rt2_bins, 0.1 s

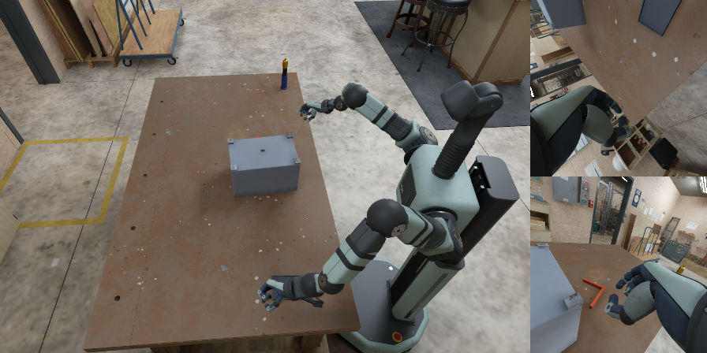R 523 -479 260, 52 27 -81, 68 -71 20, 5, tips 14 26 91, 15 52 92, 5 36 62, -8 34 55. L 558 411 222, 52 59 -62, -55 78 28, 2, tips 14 -29 91, 15 -50 92, 6 -36 62, -9 -34 56. Base. Camera 490 789 1251, 11 -66 -75, -99 -17 0

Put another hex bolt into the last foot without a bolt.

0 128 128 128 128 128 128 240 128 128 128 128 128 128 128 128 128 128 128 128 127 124 125 126 135 115 249 128 128 128 128 128 128 128 128 128 128 128 128 128 128 128
